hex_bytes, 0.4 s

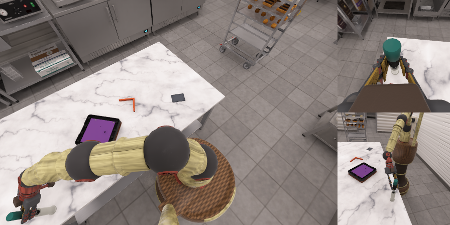R -686 854 -90, -45 71 -53, -76 1 66, 33. Base. Camera 1042, 1 87 49, 100 -1 0

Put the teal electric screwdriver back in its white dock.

73A7FB8DB800800800D89800800800
